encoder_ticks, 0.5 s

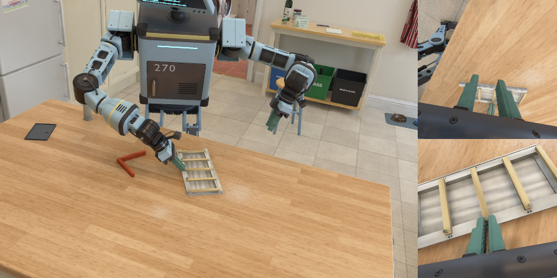R joints 89 23 -94 82 97 -41 -44, 504 28 794, 0 65 -76, 100 1 1, 6. L joints 64 76 -38 109 99 -87 -64, 422 383 951, 0 -35 -94, 100 -3 1, 30. Torso joints 439. Base. Camera 1827 -47 1665, -87 11 -48, 8 99 8
3065,2309,978,2979,3155,1585,1552,6,2771,2907,1618,3285,3171,1054,1324,30,439,0,0,2048

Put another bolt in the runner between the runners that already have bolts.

3065,2309,978,2979,3154,1585,1552,21,2771,2907,1618,3285,3171,1054,1324,30,439,0,0,2048
